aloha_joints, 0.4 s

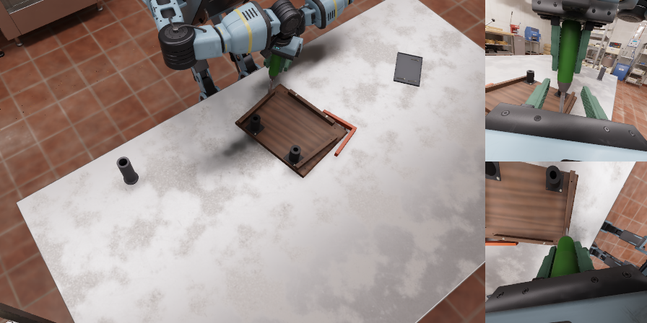R joints 128 24 -92 106 -80 92 -41, 444 -69 947, -6 -3 -100, -84 -54 7, 33. L joints 93 38 -104 130 -45 -40 -79, 419 -41 913, 54 -84 -1, -84 -54 -4, 60. Torso joints 378. Base. Camera 1117 -696 1961, -39 29 -88, 59 81 1
[1.619, 0.670, -1.810, 2.261, -0.782, -0.698, -1.387, 0.55, 2.226, 0.424, -1.605, 1.855, -1.392, 1.600, -0.715, 0.30, 0.378, 0.000, 0.000, 0.000]

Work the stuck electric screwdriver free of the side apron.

[1.619, 0.670, -1.810, 2.261, -0.782, -0.698, -1.387, 0.55, 2.230, 0.429, -1.606, 1.867, -1.412, 1.590, -0.707, 0.00, 0.378, 0.000, 0.000, 0.000]
